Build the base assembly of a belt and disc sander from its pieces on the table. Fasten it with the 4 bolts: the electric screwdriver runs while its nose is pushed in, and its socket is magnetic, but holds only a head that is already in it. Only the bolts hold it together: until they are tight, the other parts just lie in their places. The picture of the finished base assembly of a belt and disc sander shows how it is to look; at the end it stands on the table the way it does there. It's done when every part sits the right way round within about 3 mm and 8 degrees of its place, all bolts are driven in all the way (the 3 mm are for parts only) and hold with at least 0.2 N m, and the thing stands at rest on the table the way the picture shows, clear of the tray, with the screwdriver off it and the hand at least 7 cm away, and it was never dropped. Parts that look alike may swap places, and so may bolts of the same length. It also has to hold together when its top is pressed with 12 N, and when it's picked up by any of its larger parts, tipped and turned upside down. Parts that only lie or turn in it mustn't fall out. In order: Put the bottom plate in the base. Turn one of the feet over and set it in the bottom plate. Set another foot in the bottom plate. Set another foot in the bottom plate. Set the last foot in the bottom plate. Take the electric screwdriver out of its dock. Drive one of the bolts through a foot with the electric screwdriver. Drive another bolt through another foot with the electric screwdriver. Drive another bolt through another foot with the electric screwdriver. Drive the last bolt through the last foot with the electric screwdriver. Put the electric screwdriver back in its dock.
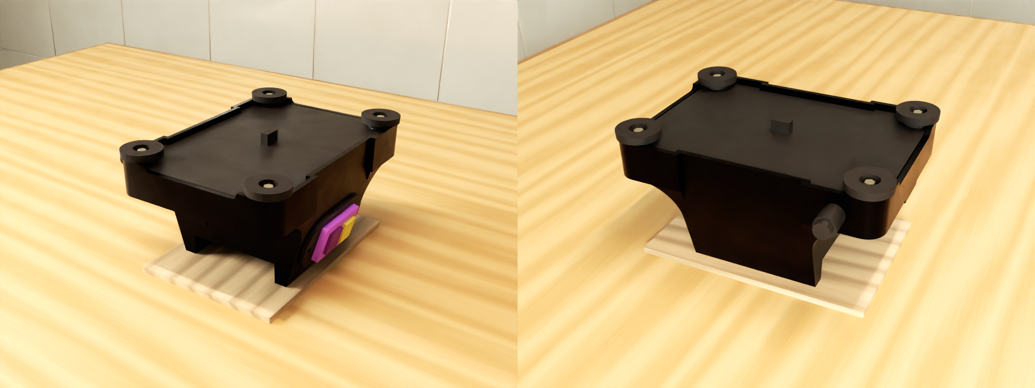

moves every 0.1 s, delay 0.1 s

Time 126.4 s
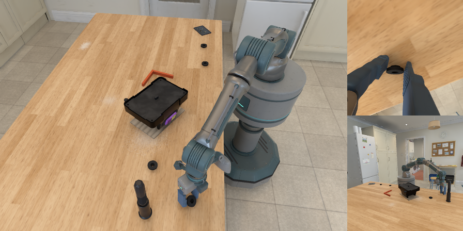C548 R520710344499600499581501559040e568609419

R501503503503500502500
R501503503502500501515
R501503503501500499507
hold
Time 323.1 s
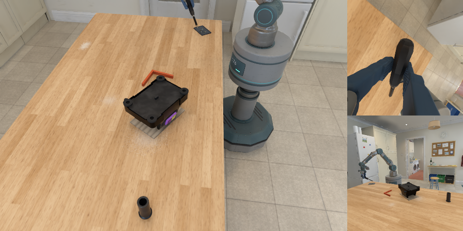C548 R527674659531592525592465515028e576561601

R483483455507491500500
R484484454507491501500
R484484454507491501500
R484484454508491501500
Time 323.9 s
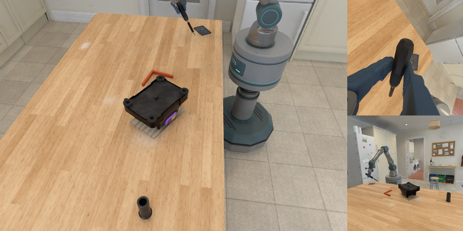C548 R512662619517583554587462531028e579554576

R485484453507490504500
R486484452506491505500
R485484452506491505500
R486484452506490505500
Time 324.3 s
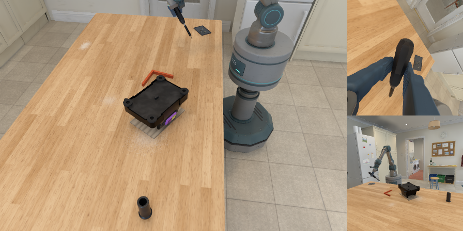C548 R505656598503577564584464539028e582553566

R486485452506490506500
R486484451505490507500
R487484451504490507500
R488485451504490507500
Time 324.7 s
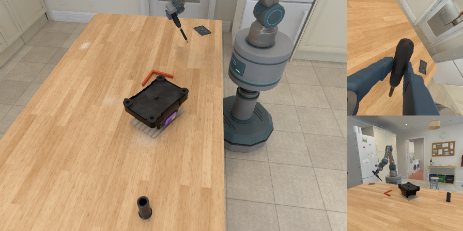C548 R499649577486570570581467549028e584553557

R488485451504490507500
R488485451504490508500
R489484451503489508500
R489485451503489508500
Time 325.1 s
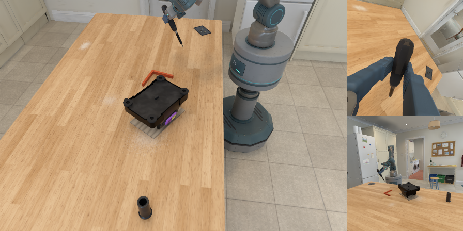C548 R493643555468563571576473559028e586554548

R490484450502489508500
R490485450502489508500
R491484450502489509500
R492485450501489509500
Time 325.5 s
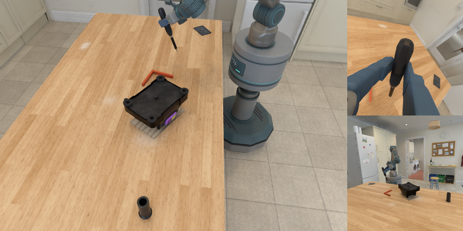C548 R489637533450555566569479570028e587556540

R493485449500488509500
R493485449500488509500
R493487449499488509500
R494488449499488509500
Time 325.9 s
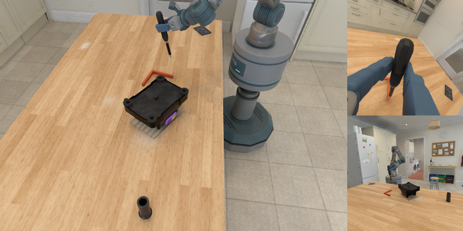C548 R486631510432547556558487580028e589558533

R495488449498487509500
R496490450498487509500
R497495454498488508500
R498502463498491506500
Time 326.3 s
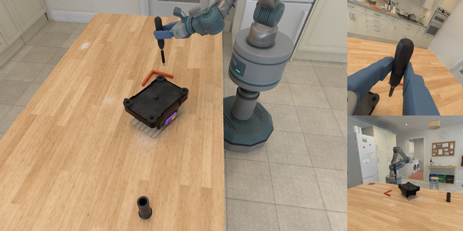C548 R484627487417538542544496590028e591561526

R499510479498494504500
R499513493
R500509500
R501504502500500500500
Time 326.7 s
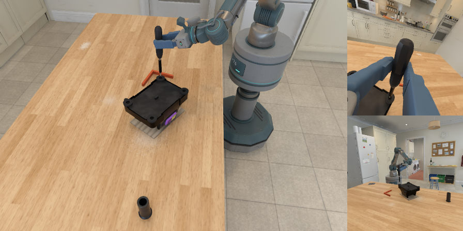C548 R483632478413535535537500593028e590564522

hold
hold
hold
hold
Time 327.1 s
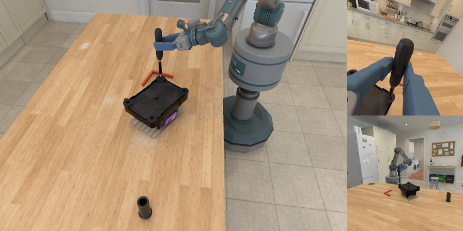C548 R483633479413535535537500593028e590564522

hold
hold
hold
hold
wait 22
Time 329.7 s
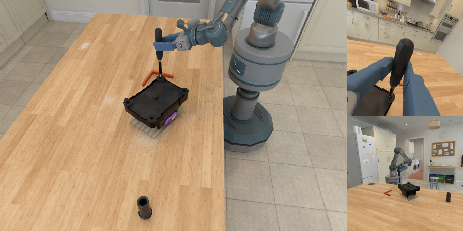C548 R483633479413535535537500593028e590564522

hold
hold
hold
hold
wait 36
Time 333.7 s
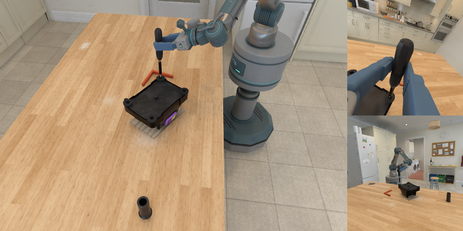C548 R483633479413535535537500593028e590564522

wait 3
R501499502
R500500502
R500502503
R500503503
R501503502
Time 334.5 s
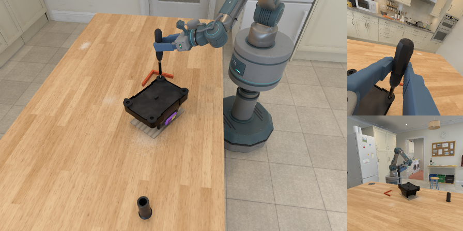C548 R483635479413535535537500593028e589564522

R501503501
R501502501
R501501502
R501500502
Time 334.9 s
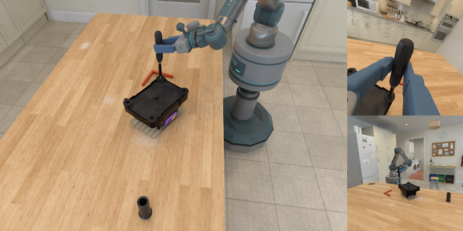C548 R483637479413535535537500593028e589565521

R501500501
R500500501
R501500501
R501500502
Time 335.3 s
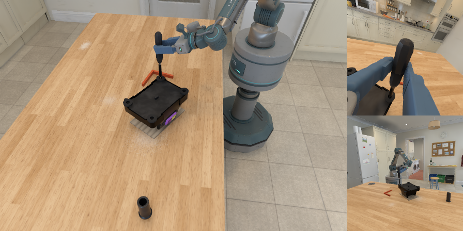C548 R483638479413535535537500593028e588565521

R501501502
R501501502
R501501501
R501501501
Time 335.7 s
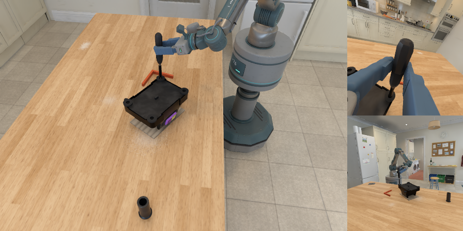C548 R483639479413535535537500593028e588566521

R501501501
R501501502
R501501502
hold
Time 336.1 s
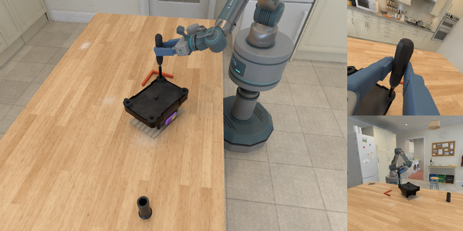C548 R483640479413534535537500593028e588566520

R500499501
R500500501
hold
R501498501
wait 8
R500499502
R500500502
hold
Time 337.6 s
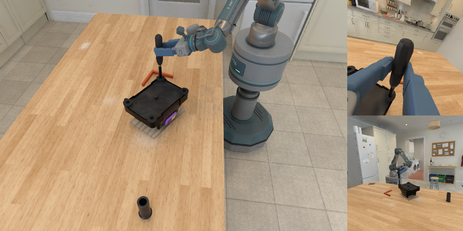C548 R483640479413535535537500593028e588566520

R501501501
R501502501
hold
hold
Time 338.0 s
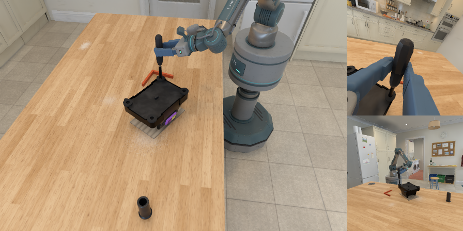C548 R483640479413534535537500593028e588566520

R500501501
hold
R500502501
hold
hold
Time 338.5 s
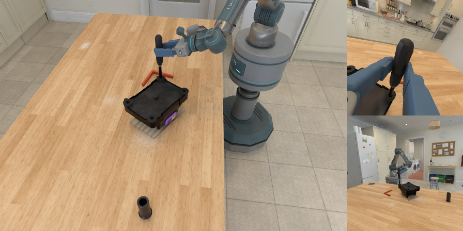C548 R483641479413534535537500593028e587567520

hold
hold
R500502502
hold
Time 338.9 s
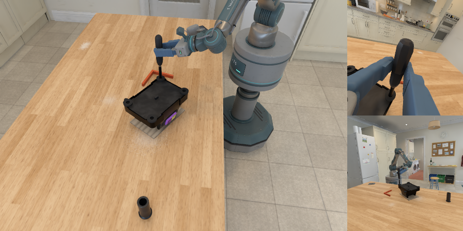C548 R483641479413534535537500593028e587567520

hold
hold
R501502501
hold
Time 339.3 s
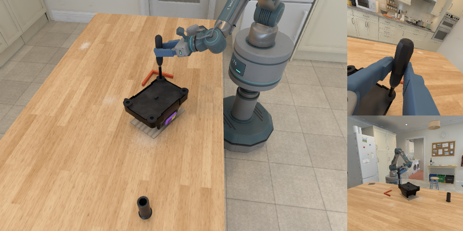C548 R483641479413534535537500593028e587567520

hold
hold
R500502502
hold
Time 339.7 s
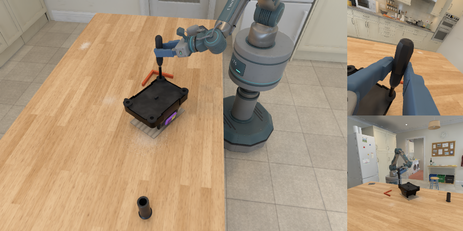C548 R483641479413534535537500593028e587567520

hold
R500502501
hold
hold
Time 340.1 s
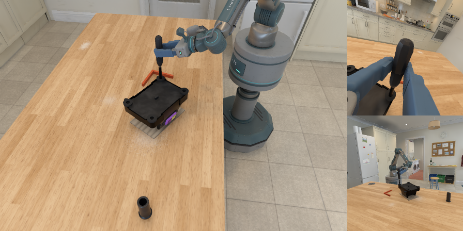C548 R483641479413534535537500593028e587567520

hold
hold
R501502501
hold
